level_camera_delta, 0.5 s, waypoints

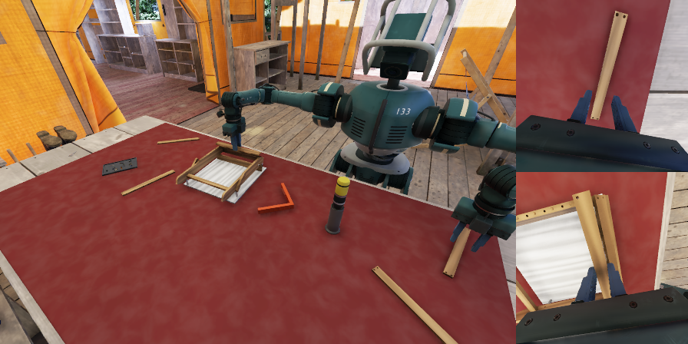R -106 495 913, 4 100 2, 48 -3 88, 21. L 558 537 412, 0 100 0, 69 0 -72, 36. Base. Camera 598, -1 57 82, 100 2 0

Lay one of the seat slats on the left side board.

R500515499500500500494 B500500500
